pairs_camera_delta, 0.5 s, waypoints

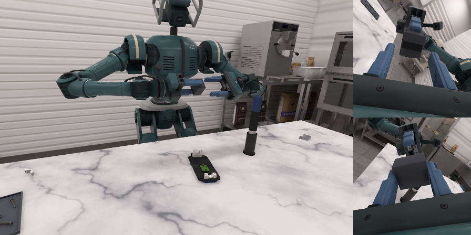R 71 -113 750, 92 -9 39, 31 -46 -83, 46. L 131 -119 774, -91 9 -40, -26 -88 39, 56. Base. Camera 373, 4 -95 -31

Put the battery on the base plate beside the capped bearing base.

R: position x=+0 y=+0 z=+0 grip=-10 | L: position x=-41 y=+5 z=-17 rotation rx=+0.1 ry=+0.0 rz=-0.1 | base forward=+0 left=+0 turn_left=+0.0
